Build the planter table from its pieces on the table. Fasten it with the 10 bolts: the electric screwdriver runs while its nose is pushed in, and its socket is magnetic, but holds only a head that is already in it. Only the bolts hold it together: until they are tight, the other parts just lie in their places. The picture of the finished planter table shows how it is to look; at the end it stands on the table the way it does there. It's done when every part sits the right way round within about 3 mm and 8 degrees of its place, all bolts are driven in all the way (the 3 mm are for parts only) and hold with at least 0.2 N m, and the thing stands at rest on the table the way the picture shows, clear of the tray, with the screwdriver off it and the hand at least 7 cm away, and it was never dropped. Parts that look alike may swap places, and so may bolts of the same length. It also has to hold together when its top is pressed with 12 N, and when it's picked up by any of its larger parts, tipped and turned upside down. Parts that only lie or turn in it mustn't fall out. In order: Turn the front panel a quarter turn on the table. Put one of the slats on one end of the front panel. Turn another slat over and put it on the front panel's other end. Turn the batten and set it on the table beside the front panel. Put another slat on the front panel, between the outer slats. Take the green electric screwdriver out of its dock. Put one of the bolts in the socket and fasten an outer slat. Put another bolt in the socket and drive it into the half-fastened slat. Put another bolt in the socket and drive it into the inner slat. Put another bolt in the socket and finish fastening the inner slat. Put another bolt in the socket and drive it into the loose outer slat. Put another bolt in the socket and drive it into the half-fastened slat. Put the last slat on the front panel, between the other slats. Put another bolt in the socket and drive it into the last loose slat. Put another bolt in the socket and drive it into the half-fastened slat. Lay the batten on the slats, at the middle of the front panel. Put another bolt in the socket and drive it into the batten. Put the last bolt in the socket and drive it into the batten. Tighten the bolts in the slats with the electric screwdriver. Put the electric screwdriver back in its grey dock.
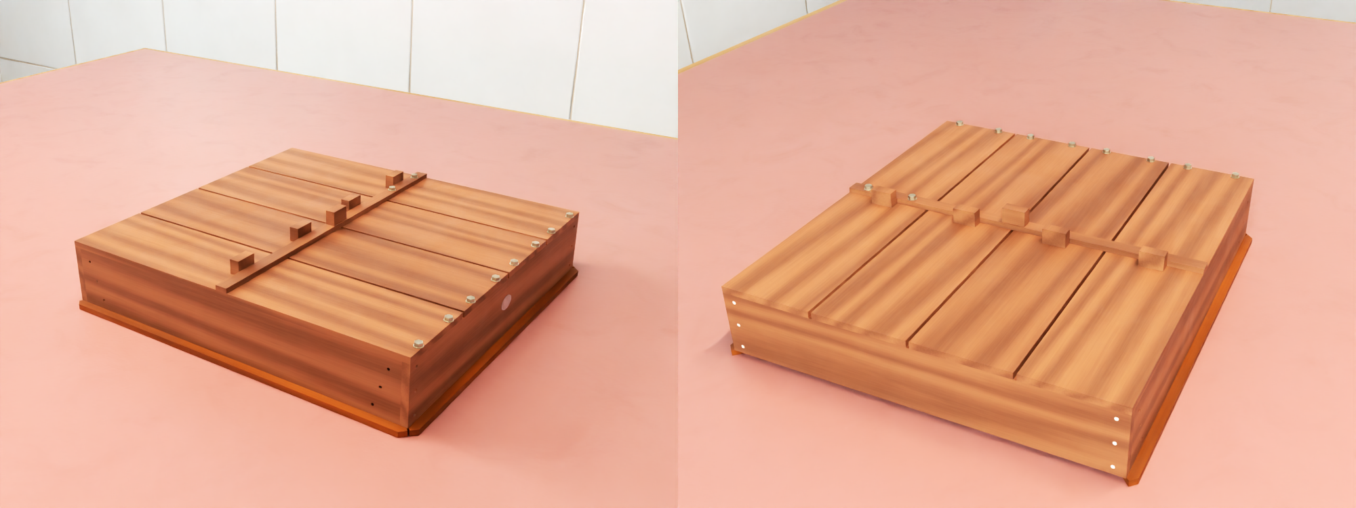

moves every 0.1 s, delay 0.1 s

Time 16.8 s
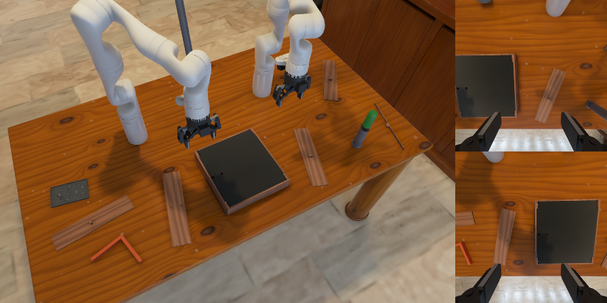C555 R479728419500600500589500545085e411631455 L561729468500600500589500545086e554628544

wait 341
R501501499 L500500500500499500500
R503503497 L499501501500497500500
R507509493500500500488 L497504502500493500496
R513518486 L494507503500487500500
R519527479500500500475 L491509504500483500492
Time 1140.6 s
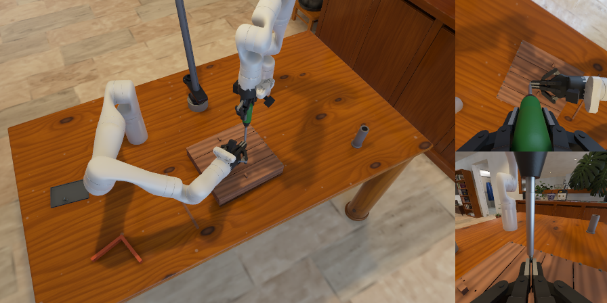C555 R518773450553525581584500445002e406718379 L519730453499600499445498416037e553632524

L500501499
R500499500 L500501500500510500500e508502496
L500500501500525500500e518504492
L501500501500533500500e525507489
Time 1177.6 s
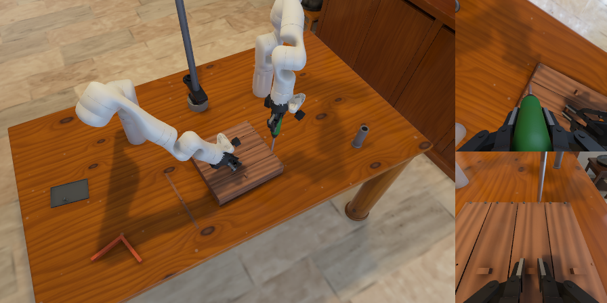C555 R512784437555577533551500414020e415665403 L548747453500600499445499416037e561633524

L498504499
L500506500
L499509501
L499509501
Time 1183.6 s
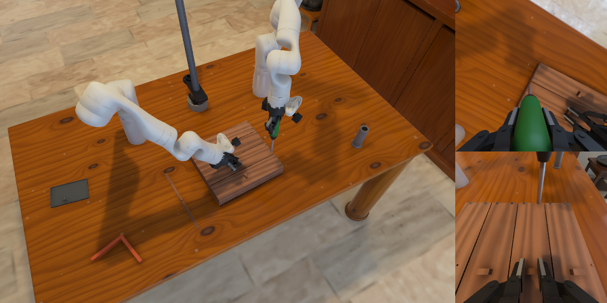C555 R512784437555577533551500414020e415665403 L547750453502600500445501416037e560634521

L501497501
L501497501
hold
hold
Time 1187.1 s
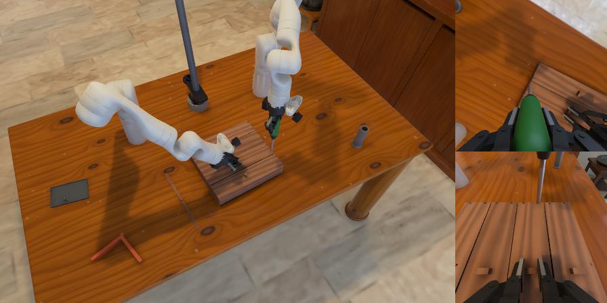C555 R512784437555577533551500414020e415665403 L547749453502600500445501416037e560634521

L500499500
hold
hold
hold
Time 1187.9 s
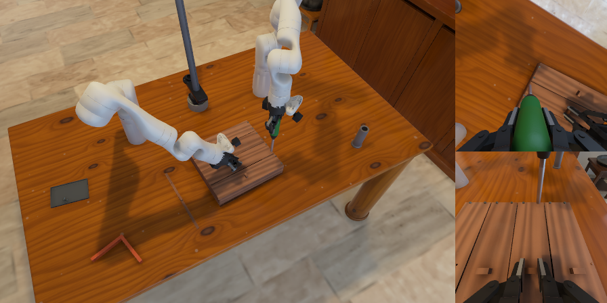C555 R512784437555577533551500414020e415665403 L547749453502600500445501416037e560634522

hold
hold
hold
hold
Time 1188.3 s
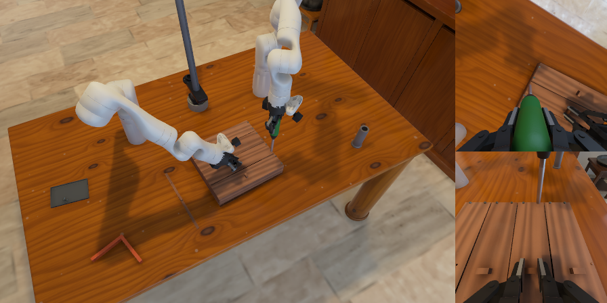C555 R512784437555577533551500414020e415665403 L547749453502600500445501416037e560634522

hold
hold
hold
hold
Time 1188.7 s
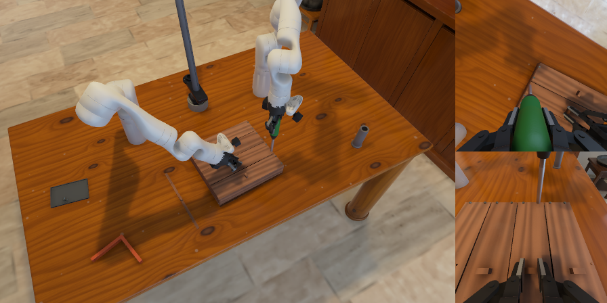C555 R512784437555577533551500414020e415665403 L547749453502600500445501416037e560634522

hold
hold
hold
hold
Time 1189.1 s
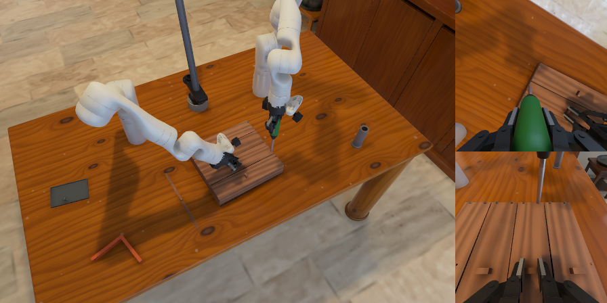C555 R512784437555577533551500414020e415665403 L547749453502600500445501416037e560634522

hold
hold
hold
hold
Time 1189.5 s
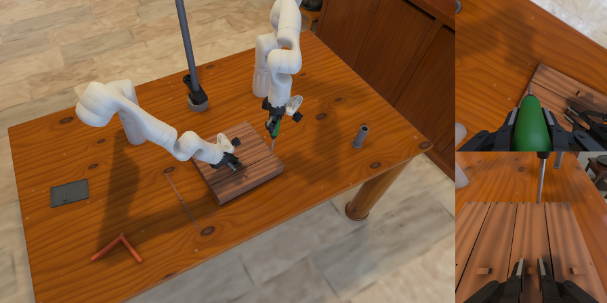C555 R512784437555577533551500414020e415665403 L547749453502600500445501416037e560634522

L500501500
L500507500
L499508500
L499502501
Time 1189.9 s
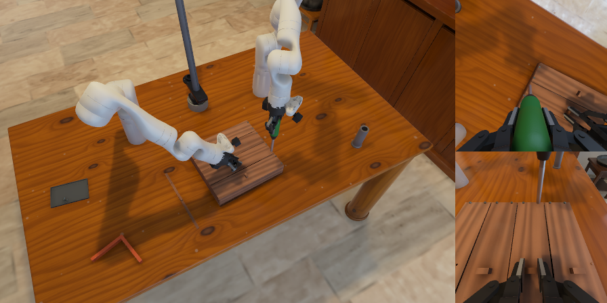C555 R512784437555577533551500414020e415665403 L547750453502600500445501416037e560634521

L499497501
L500497501
L500498501
hold
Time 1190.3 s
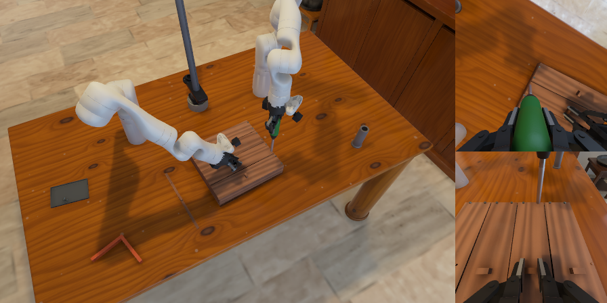C555 R512784437555577533551500414020e415665403 L547749453502600500445501416037e560634522

L500498500
hold
hold
hold
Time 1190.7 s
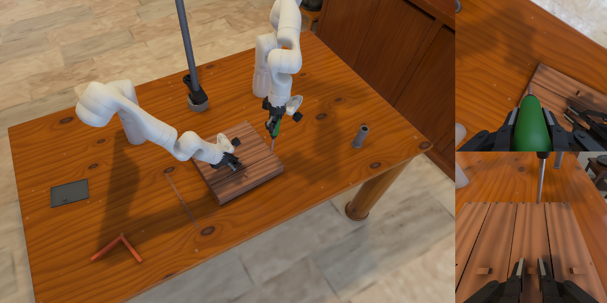C555 R512784437555577533551500414020e415665403 L547749453502600500445501416037e560633522

hold
hold
hold
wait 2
L499503500
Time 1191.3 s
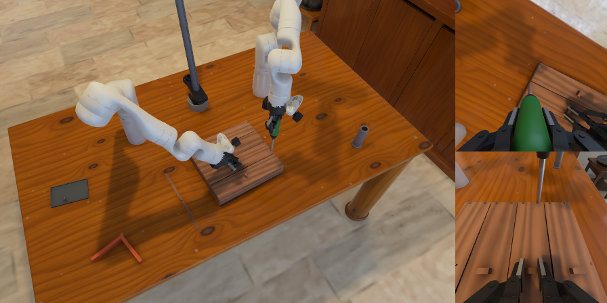C555 R512784437555577533551500414020e415665403 L547749453502600500445501416037e560634522

L499508500
L499506500
L500500500
L500497500
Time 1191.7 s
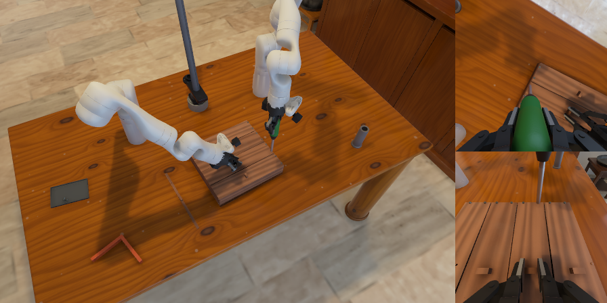C555 R512784437555577533551500414020e415665403 L547750453502600500445502416037e560634521

L500498500
L500498500
hold
hold
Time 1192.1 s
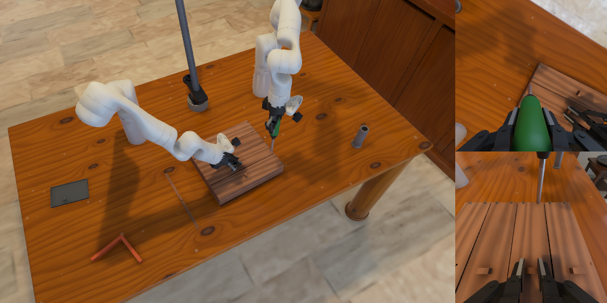C555 R512784437555577533551500414020e415665403 L547749453502600500445501416037e560634522

hold
hold
hold
hold
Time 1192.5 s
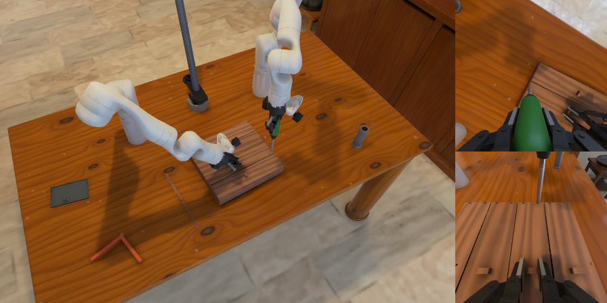C555 R512784437555577533551500414020e415665403 L547749453502600500445501416037e560634522

hold
hold
hold
L500499500
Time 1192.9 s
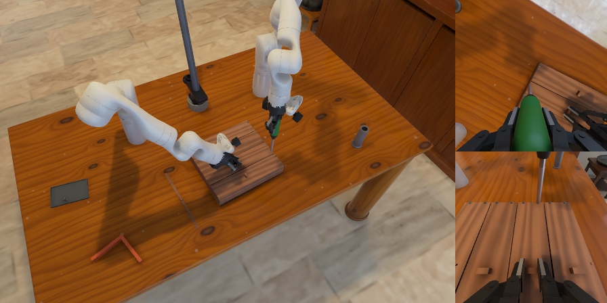C555 R512784437555577533551500414020e415665403 L547749453502600500445501416037e560634522

L500505500
L500510500e505503495
L500506499
L500500500
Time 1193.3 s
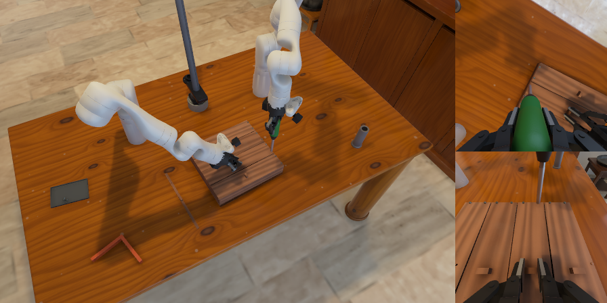C555 R512784437555577533551500414020e415665403 L547750453502600501445502416037e560634521

L500498500
L500498500
L500498500
hold
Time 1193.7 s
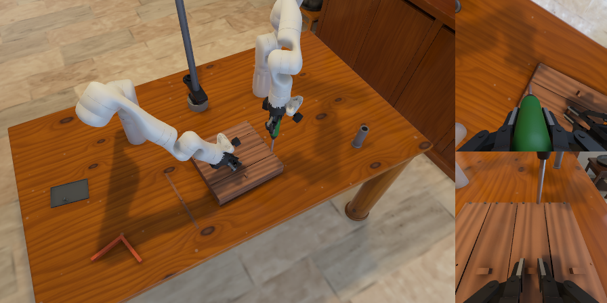C555 R512784437555577533551500414020e415665403 L547749453502600500445501416037e561634521

hold
hold
hold
hold
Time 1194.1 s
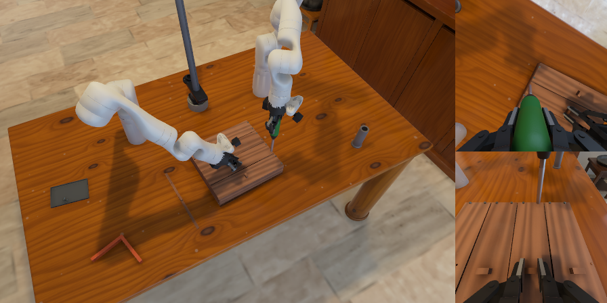C555 R512784437555577533551500414020e415665403 L547749453502600500445501416037e561634521

hold
hold
hold
hold
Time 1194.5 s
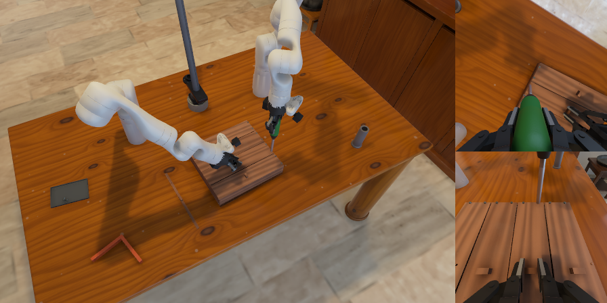C555 R512784437555577533551500414020e415665403 L547749453502600500445501416037e561634521

L500500500
L500505500
L500509500
L500506500
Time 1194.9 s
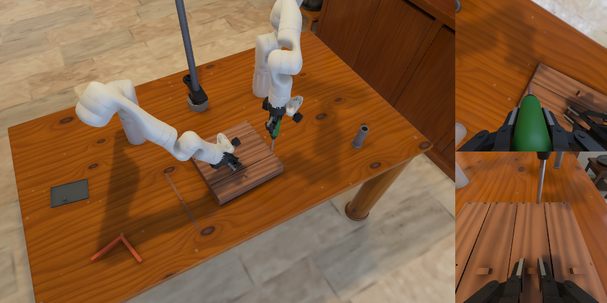C555 R512784437555577533551500414020e415665403 L547750453502600501445501416037e561634521

L500499501
L500497501
L500496501
hold
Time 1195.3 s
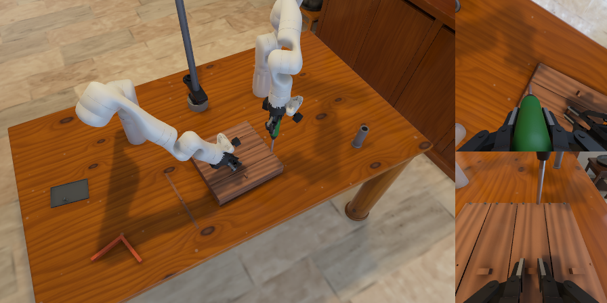C555 R512784437555577533551500414020e415665403 L547750453501600500445501416037e561634522

hold
hold
hold
hold
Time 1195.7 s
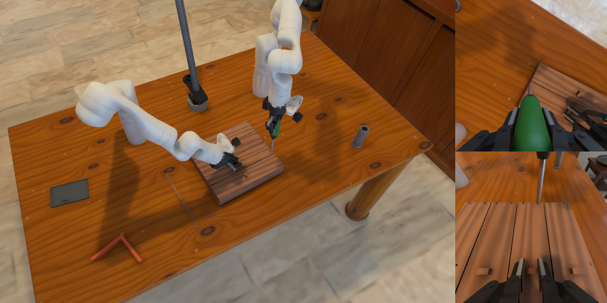C555 R512784437555577533551500414020e415665403 L547749453502600500445501416037e560634522

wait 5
L500501499
L500507500
L499508500
L499503500
